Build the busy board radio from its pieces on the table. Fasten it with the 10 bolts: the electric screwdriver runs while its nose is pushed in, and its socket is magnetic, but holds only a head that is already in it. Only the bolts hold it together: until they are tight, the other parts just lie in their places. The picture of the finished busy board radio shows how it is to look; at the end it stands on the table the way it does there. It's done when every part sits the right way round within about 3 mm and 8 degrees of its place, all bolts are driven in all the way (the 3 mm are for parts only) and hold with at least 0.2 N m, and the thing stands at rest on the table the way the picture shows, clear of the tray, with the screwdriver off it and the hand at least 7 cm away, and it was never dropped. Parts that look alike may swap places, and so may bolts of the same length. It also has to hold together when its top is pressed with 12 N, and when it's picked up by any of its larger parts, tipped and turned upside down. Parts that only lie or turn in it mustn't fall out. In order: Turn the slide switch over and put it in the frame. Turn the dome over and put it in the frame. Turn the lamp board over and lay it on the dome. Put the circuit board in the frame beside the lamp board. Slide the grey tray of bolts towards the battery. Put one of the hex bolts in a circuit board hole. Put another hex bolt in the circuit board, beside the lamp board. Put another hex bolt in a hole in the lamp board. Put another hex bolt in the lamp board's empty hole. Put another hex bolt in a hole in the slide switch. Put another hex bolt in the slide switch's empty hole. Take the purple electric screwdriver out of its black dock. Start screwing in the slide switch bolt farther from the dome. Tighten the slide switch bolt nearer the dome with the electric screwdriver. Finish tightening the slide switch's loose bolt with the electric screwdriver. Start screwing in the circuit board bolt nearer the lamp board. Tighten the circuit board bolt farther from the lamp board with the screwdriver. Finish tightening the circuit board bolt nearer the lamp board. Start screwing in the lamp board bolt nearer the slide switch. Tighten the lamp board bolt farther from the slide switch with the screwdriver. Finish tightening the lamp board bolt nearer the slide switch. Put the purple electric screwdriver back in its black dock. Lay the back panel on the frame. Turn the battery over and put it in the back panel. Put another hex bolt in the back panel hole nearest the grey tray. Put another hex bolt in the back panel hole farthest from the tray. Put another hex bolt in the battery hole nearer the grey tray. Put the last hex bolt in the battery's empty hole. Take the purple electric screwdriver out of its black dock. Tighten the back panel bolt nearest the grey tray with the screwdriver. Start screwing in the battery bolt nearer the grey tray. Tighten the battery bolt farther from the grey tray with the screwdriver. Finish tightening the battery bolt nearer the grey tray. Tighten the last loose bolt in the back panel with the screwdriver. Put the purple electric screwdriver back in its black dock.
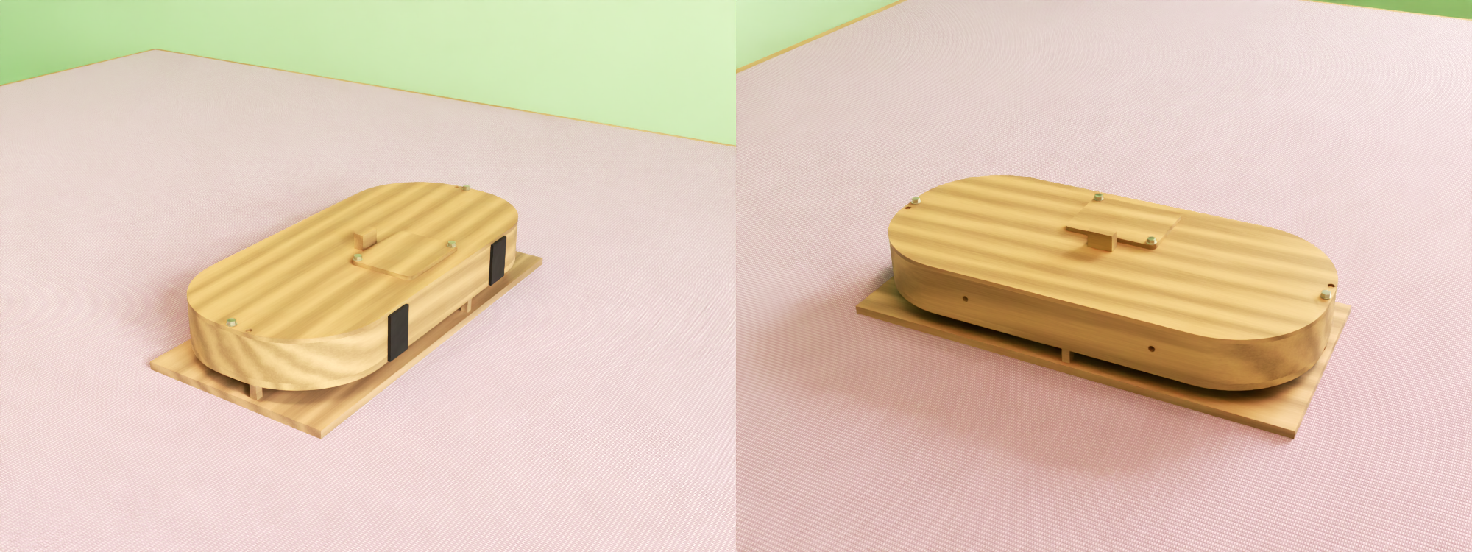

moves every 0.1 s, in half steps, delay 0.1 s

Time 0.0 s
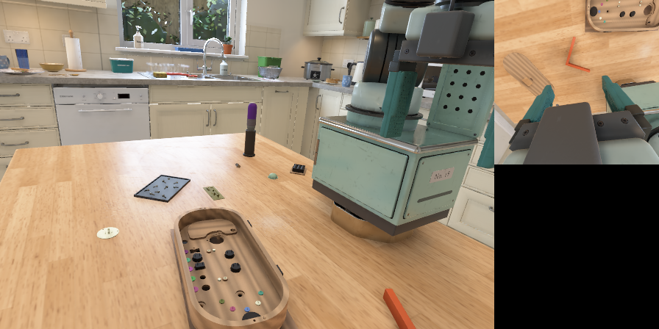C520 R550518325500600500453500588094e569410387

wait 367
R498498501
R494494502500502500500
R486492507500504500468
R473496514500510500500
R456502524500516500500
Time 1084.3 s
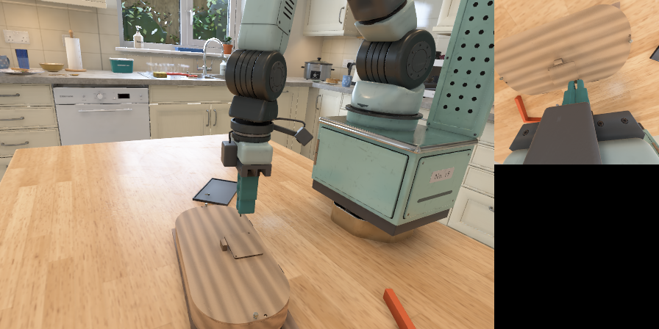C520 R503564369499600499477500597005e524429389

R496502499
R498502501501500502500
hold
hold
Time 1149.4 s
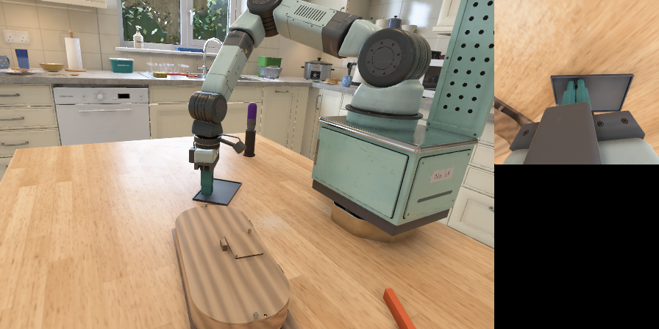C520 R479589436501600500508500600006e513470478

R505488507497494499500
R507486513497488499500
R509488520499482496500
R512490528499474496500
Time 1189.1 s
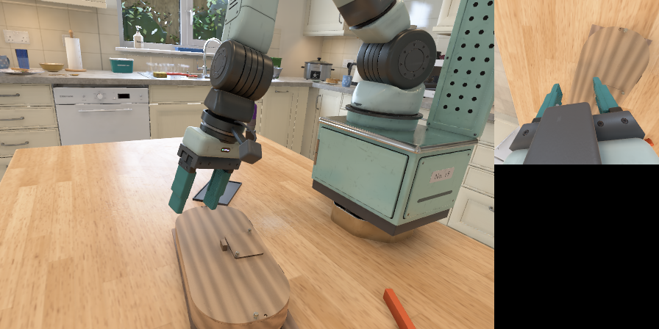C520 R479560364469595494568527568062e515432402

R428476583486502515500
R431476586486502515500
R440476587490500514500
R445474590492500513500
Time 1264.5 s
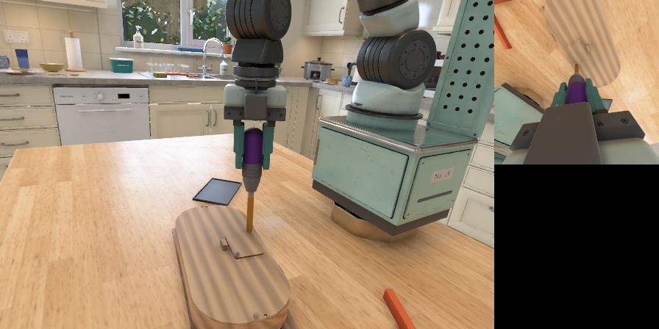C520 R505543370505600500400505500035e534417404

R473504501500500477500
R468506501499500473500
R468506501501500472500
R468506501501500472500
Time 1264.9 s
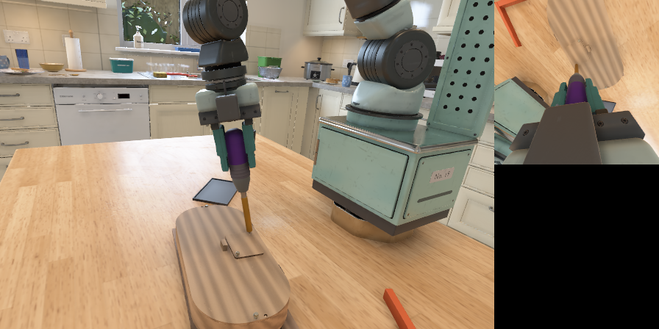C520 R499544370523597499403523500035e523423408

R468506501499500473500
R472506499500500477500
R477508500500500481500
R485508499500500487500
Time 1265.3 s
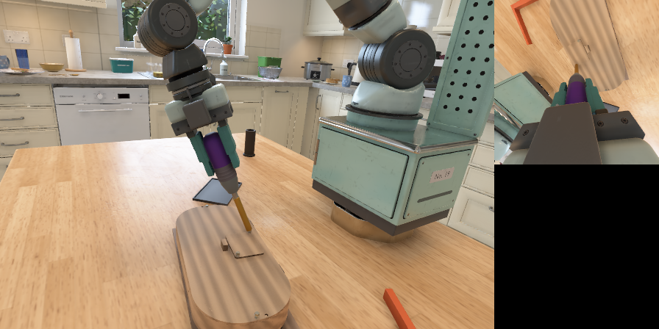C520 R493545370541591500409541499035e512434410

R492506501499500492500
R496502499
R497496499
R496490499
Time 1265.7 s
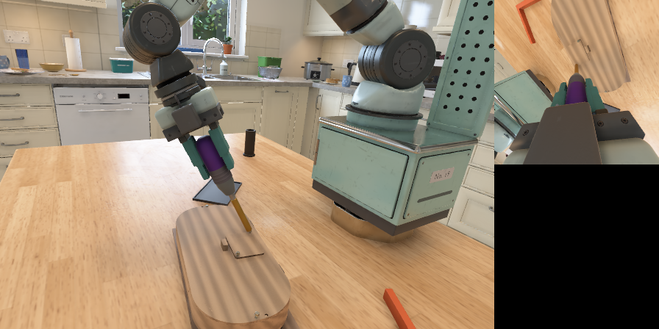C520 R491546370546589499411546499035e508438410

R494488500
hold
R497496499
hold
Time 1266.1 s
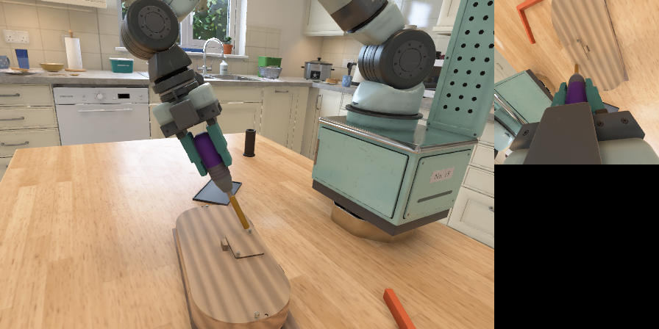C520 R490545370546589499411545499035e509437410

R500498500
Re506496487
hold
hold
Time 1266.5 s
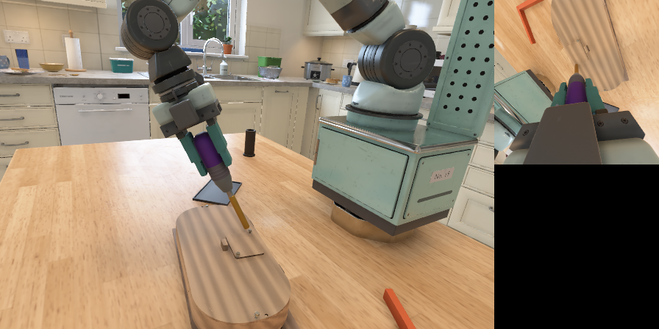C520 R490545370546589499411546499035e509437409

hold
hold
hold
hold
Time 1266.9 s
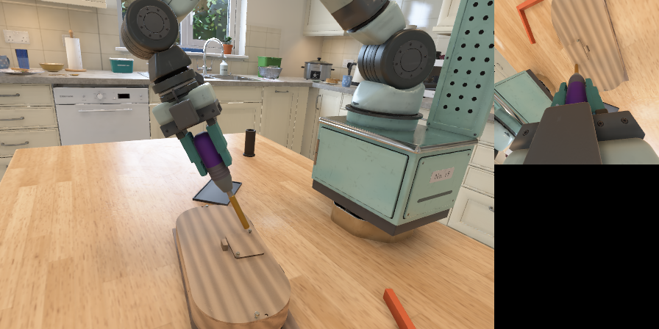C520 R490545370546589499411546499035e509437408

hold
hold
hold
hold
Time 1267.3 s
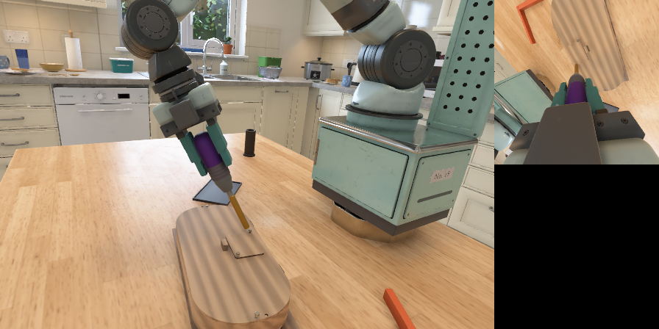C520 R490545370546589499411546499035e509437408

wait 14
R501494497503502501500
R502492495503506503500
R507488489509516507500
R510488481515526514500
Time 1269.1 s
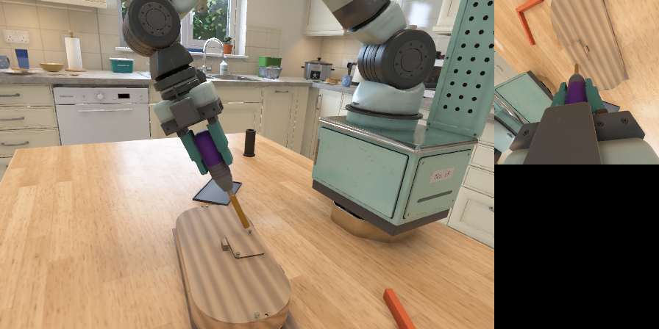C520 R491544369544590499410544503035e510436408

R513484472521538522500
R516482467523548528500
R519482459520558531500
R521486452517564534500
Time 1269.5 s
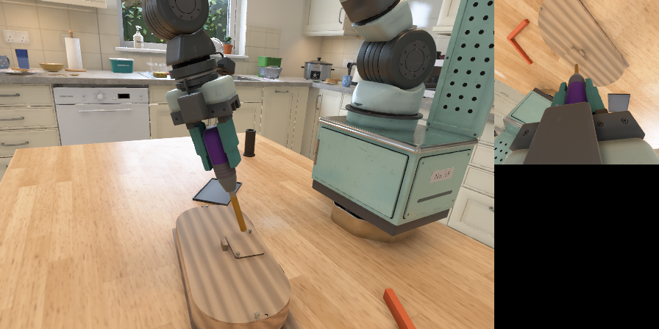C520 R494541363529596502410526535035e519429401

R519486453510562533500
R516486456504558530500
R511490466501548525500
R510496475498536518500
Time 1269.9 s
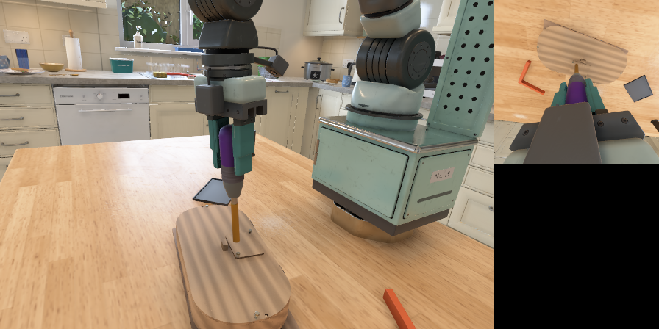C520 R497539354507600501430504571035e533421392

R507498485498522511500
R504500492500512506500
R501500497501504502500
hold
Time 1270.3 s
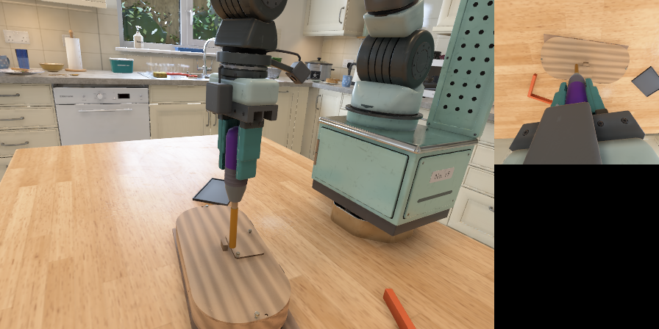C520 R499539351499600500441500581035e538419389

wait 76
R501500502
R505502502
R508504504
R508506504
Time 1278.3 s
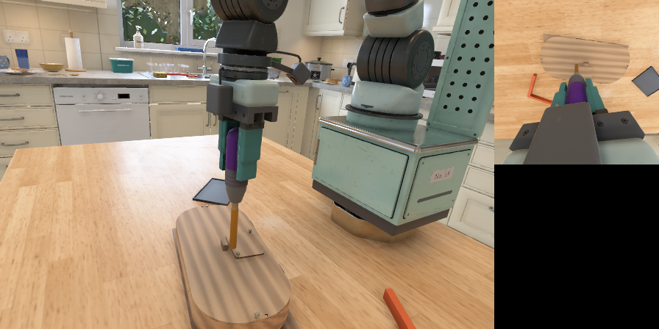C520 R499540351499600500441500581035e539419389

R508506506
R508506504
R505506502
hold
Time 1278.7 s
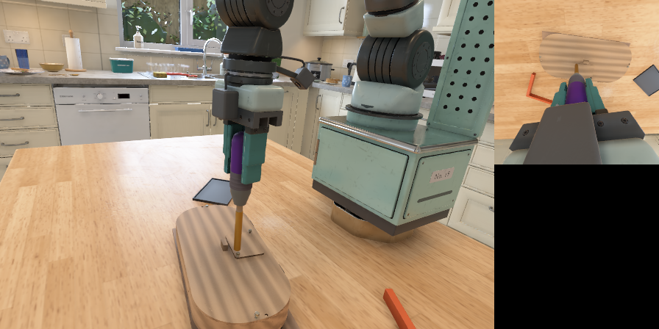C520 R501541352499600500441500581035e539419388

hold
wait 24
R500500500
hold
R501500502
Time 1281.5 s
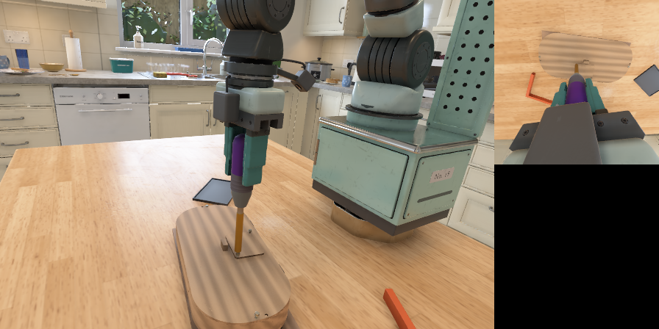C520 R501542352499600500441500581035e538420388

hold
R500502500
R500504500
R500506500
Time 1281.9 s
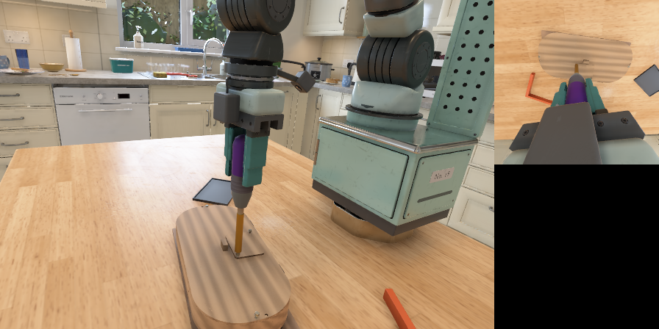C520 R501542352499600500441500581035e538420388

R500506500
R500504500
R500498500500496500500
R500498500500482500500
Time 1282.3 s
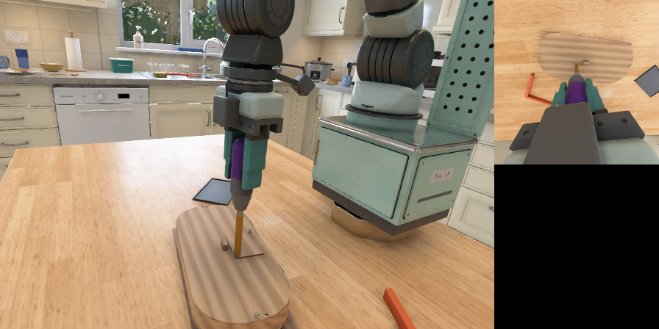C520 R501543352499600500441500581035e538420388

R500498500500470500500
R500500500500466500500
R500500500500464500500
R500500500500464500500
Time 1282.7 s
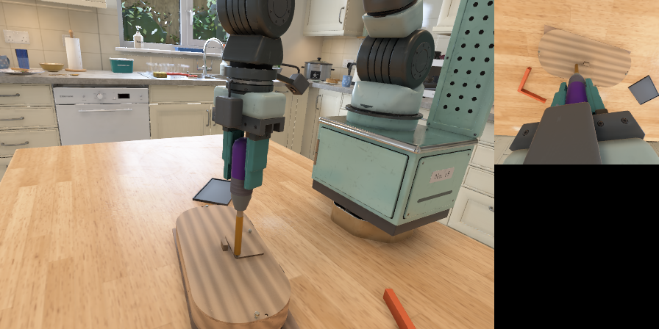C520 R501543352499600499428500569035e537420389

R502502499500464500500
R502500499500464500500
R501500502500464500500
R499500503499466498500
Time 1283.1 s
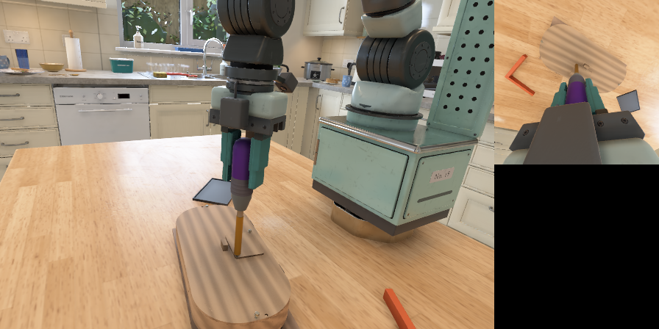C520 R501543352499600499412499548035e535420391

R498500501499466498500
R500500500502464499500
R502500499502464499500
R500502500500462500500
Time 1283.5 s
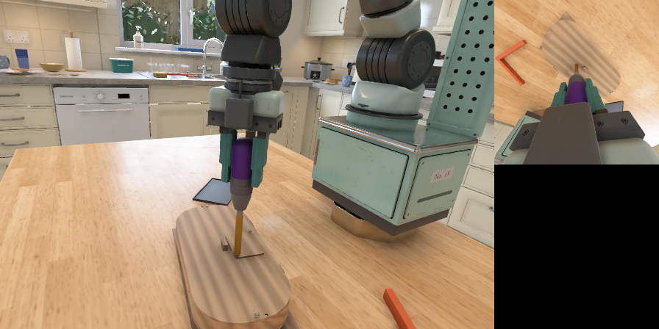C520 R501543352500600499403500525035e533421393

R501502502500460500500
R500500500500460500500
R500500500500464500500
R500500500500478500500
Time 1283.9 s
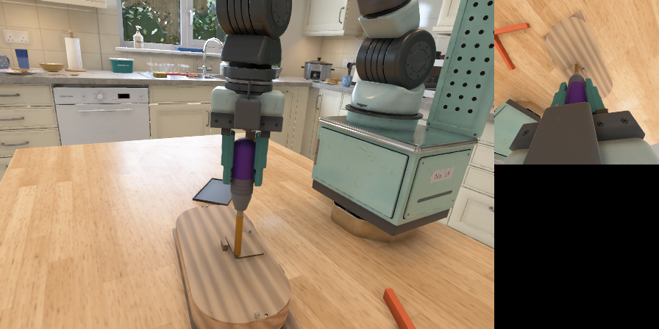C520 R501543352500600499400500497035e532421395

hold
hold
hold
hold
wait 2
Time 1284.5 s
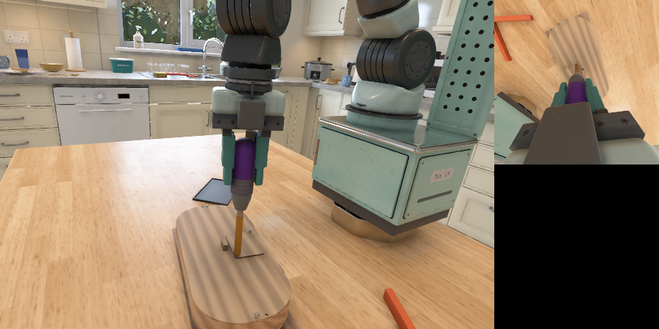C520 R501543352500600499401500487035e531421395

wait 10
R500502500
R500506500
R500508500
hold
R500506500
hold
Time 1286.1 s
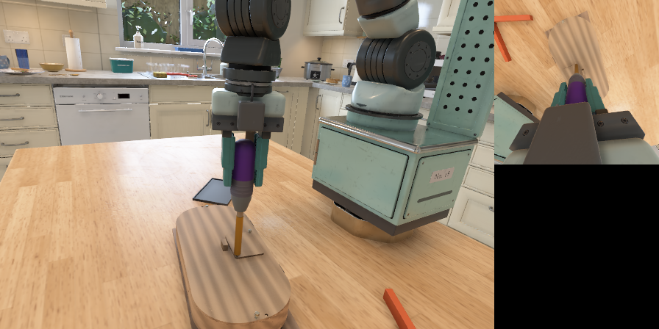C520 R501544352500600499401500487035e531421395

R500508500
hold
hold
R501508502
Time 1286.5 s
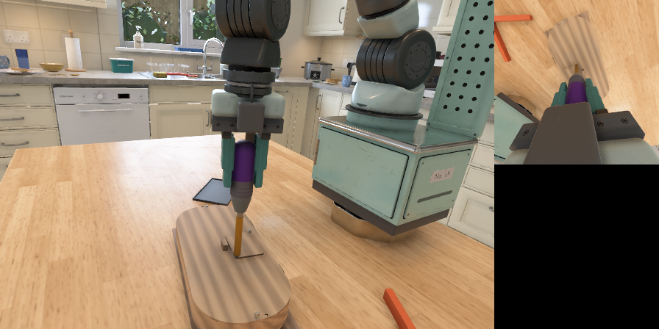C520 R501544352500600499401500487035e530422395

hold
hold
hold
R500508500
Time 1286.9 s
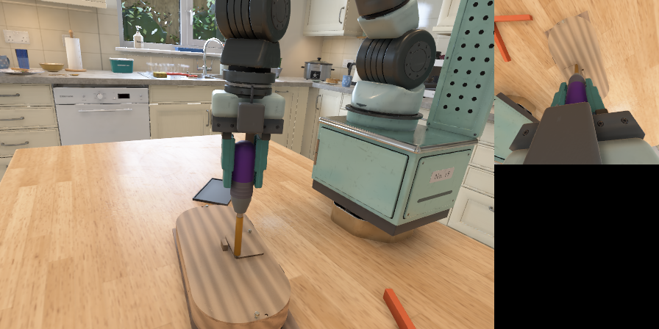C520 R501544353500600499401500487035e530422395

hold
hold
hold
R500508500
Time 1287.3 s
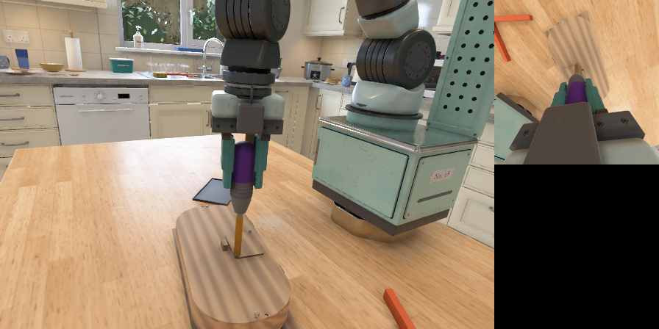C520 R501544352500600499401500487035e530422395

hold
R501508502
R501508502
hold
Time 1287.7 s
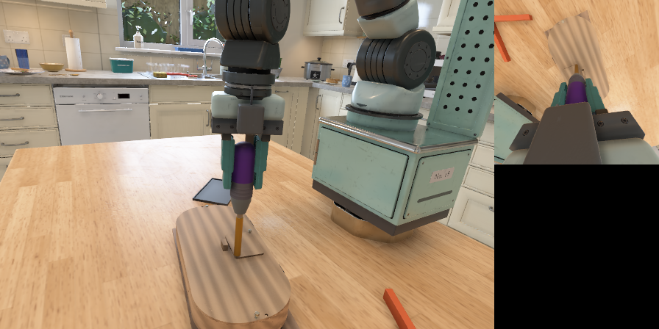C520 R501545353500600499401500487035e530422395

R500508500
hold
hold
hold
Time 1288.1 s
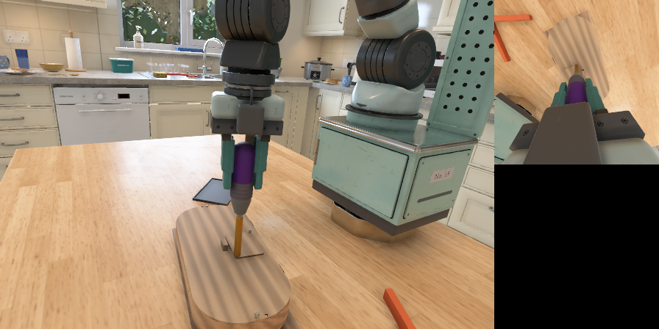C520 R501545352500600499401500487035e530422395

R500510500
hold
R501508502
hold
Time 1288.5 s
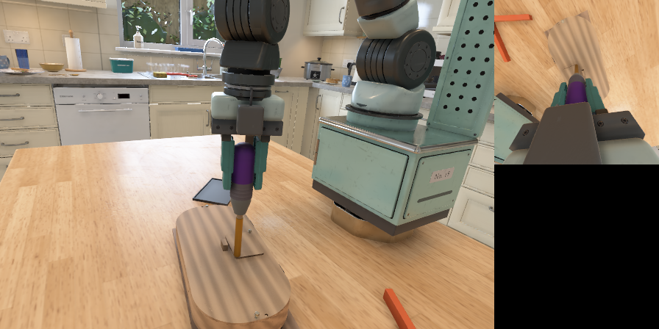C520 R501545352500600499401500487035e530422395

hold
R500508500
hold
hold
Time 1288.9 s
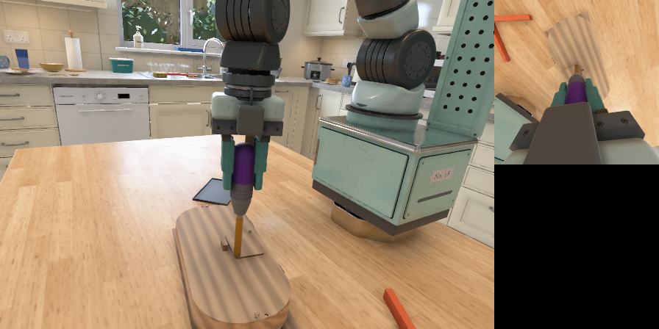C520 R501545352500600499401500487035e530422395

R500508500
hold
R500510500
hold
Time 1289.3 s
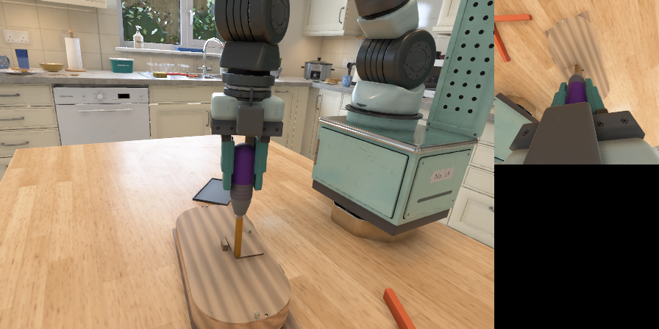C520 R501545352500600499401500487035e530422395

R501508502500502500500
hold
hold
hold
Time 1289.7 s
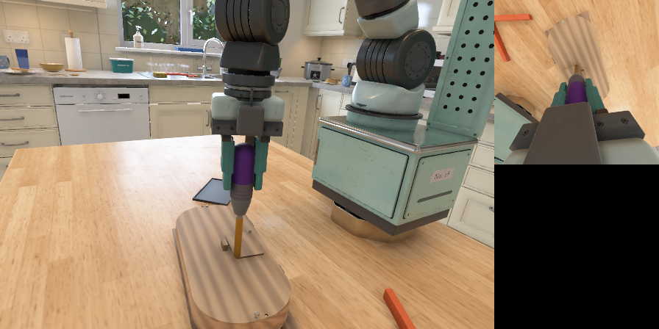C520 R501545353500600499401500487035e530422395

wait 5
Re502504487
hold
hold
hold
hold
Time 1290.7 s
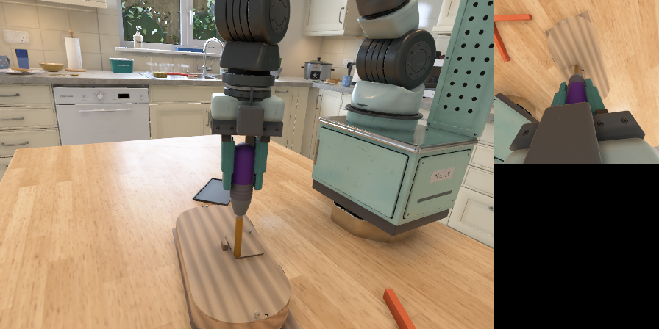C520 R501545352500600499401500487035e531422394

hold
hold
hold
hold
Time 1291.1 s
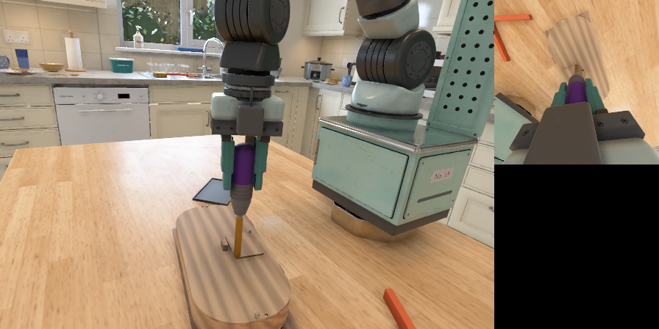C520 R501545352500600499401500487035e531422394

hold
hold
hold
hold
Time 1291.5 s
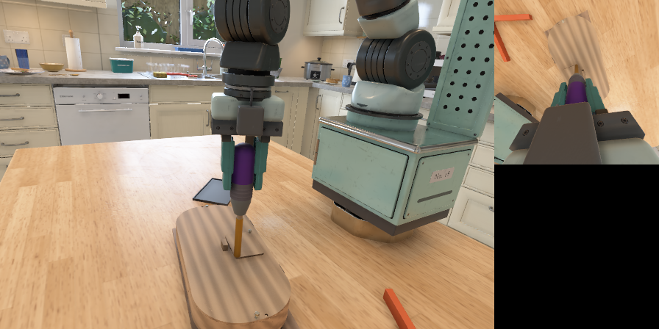C520 R501545352500600499401500487035e531422394

hold
hold
hold
hold
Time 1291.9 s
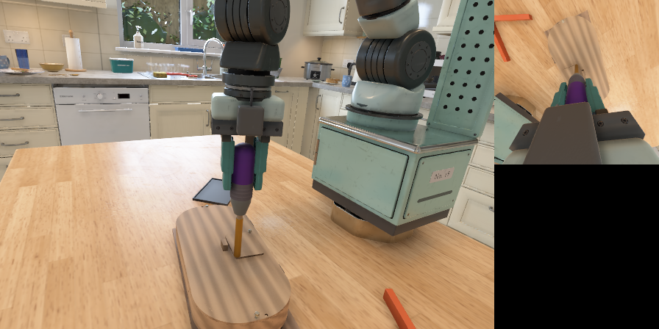C520 R501545352500600499401500487035e531422394

R500508500
R498506501501500497500
R496504499502500495500
R489504500501500491500
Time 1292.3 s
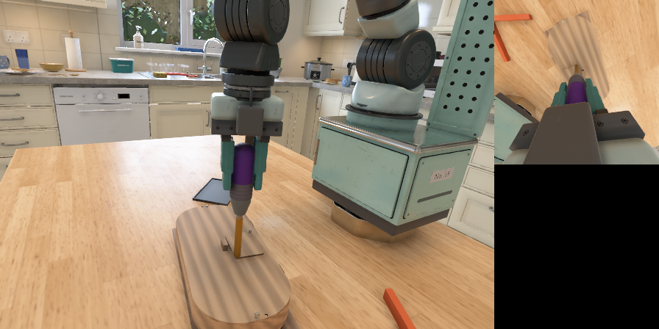C520 R501545352501600499401501487035e530422394

R484506497501500485500
R476506498503502480500
R473508497504500475500
R469508496503500473500
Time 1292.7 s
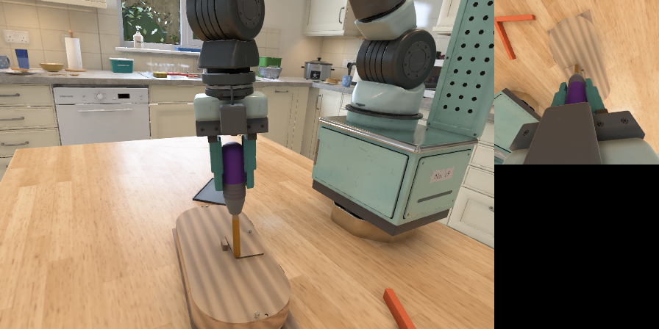C520 R497545352512599501402512487035e524426395

R467510497503500473500
R469510496503500473500
R471508497503500473500
R473508497503500478500
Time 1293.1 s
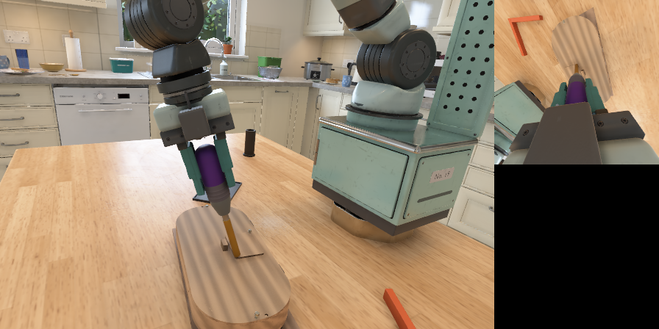C520 R491545351532595503406532487035e513437396

R480504497502500482500
R487502498500500489500
R493500498500500494500
R496498499
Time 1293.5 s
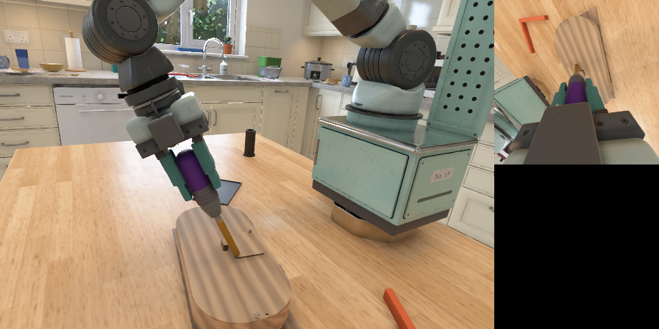C520 R487547350544590505411544488035e506445395

R496494499
R494488500
R494486500
R497490499
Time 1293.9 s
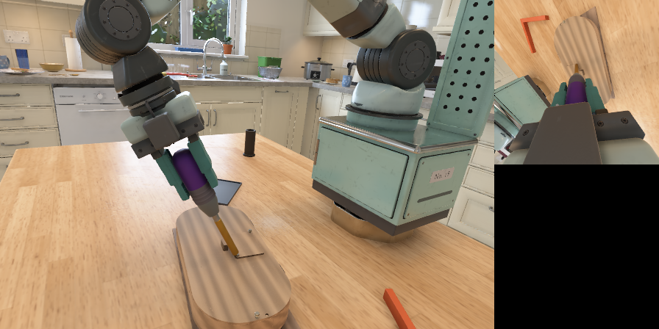C520 R486546350545589505412545488035e506446396

hold
hold
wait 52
R501494502502502499500
R506492504503506503500
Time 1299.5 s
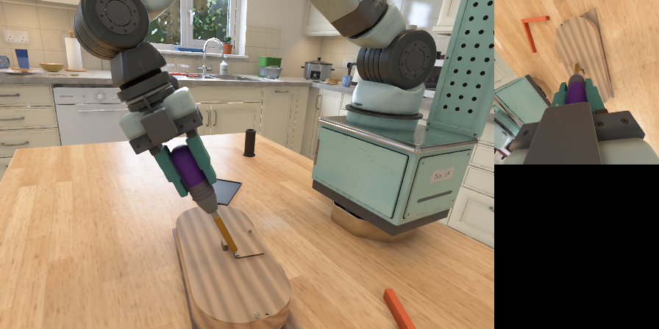C520 R485545350545589505412545488035e506446396

R513490512505512509500
R521488518509518514500
R529488528511528519500
R538488535513534525500
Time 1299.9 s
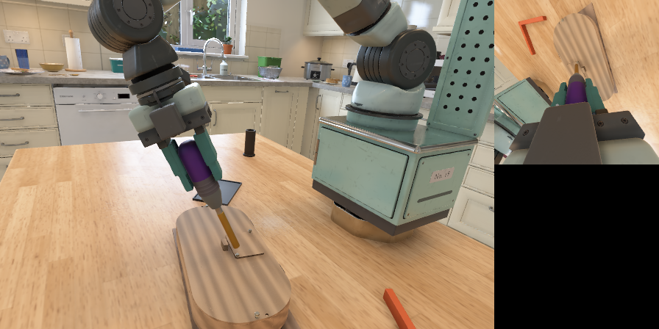C520 R488543353540591505409540497035e510440396

R543490542515542529500
R544488541511548530500
R544490541506552530500
R544490541504552530500
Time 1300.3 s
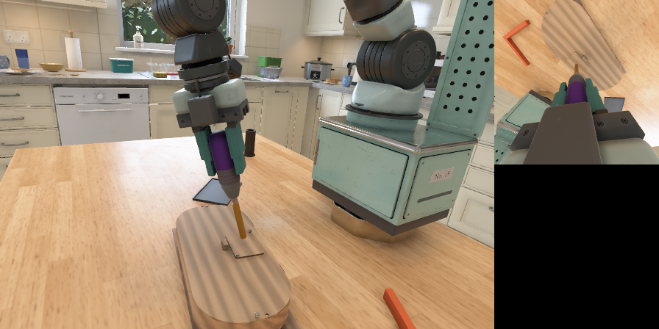C520 R496542360523597504406521527035e523426398

R538492535501546525500
R532494531499538520500
R524500521498528513500
R518504515500520511500
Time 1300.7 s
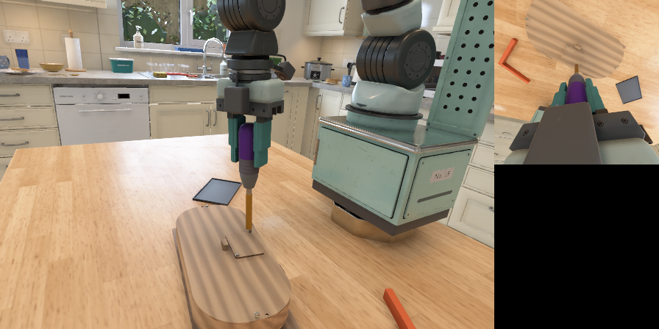C520 R504541368504600500418504558035e538416399

hold
R503502503499504503500
hold
hold
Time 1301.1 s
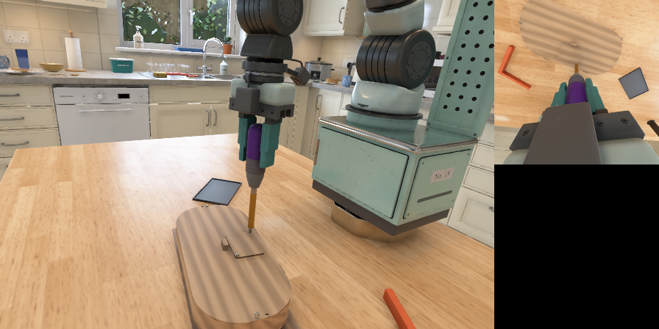C520 R507542370499600499424500565035e542414399

hold
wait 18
R497498499
hold
R498500501
